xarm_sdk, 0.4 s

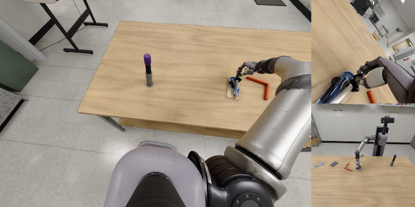R 620 -444 71, 3 0 -100, 99 11 3, 5, tips 12 30 104, 20 48 105, 5 48 105, -8 36 47. Base. Head 8 64. Camera 112 6 566, 43 6 -90, 14 -99 0
arm.set_servo_cartesian([620.3, -443.6, 70.5, 178.1, 0.0, 96.5])
arm.set_gripper_position(51)
arm.move_thumb(12.2, 30.5, 104.2)
arm.move_index(20.1, 47.8, 104.9)
arm.move_middle(4.8, 48.1, 104.7)
arm.move_ring(-8.4, 36.0, 46.9)
base.move(0.0, 0.0, 0.0)
head.move(7.9, 64.0)

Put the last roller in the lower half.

arm.set_servo_cartesian([620.1, -444.6, 66.1, 178.1, 0.0, 96.5])
arm.set_gripper_position(0)
arm.move_thumb(13.1, 40.3, 101.0)
arm.move_index(18.2, 40.9, 101.9)
arm.move_middle(5.1, 44.3, 103.0)
arm.move_ring(-8.4, 36.0, 46.8)
base.move(-0.1, 0.0, 0.0)
